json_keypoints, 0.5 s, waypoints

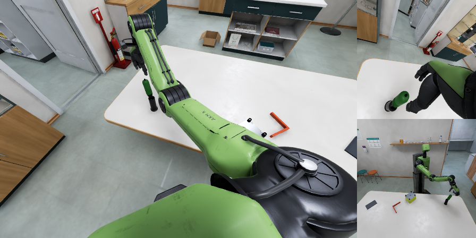R 711 -69 1037, -13 -5 -99, 96 25 -14, 70, tips 15 5 125, 23 89 125, 6 89 126, -10 40 66. Base. Head -22 56. Camera 116 -27 1435, 52 -21 -83, -38 -93 0
{"arm": {"points": [726.4, -63.2, 1156.1, 668.0, -80.3, 1043.4, 754.0, -58.0, 1031.2], "thumb": [14.6, 4.5, 124.7], "index": [23.5, 89.4, 125.5], "middle": [6.0, 89.0, 125.6], "ring": [-9.9, 40.1, 66.2]}, "base": [0.0, 0.0, 0.000], "head": [-0.385, 0.977]}

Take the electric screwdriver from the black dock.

{"arm": {"points": [725.3, -60.9, 1132.8, 664.7, -78.2, 1021.3, 750.2, -55.4, 1007.3], "index": [23.4, 89.6, 125.5], "middle": [6.0, 89.1, 125.7], "ring": [-9.9, 40.1, 66.3]}, "base": [0.1, 0.0, -0.001], "head": [-0.385, 0.975]}
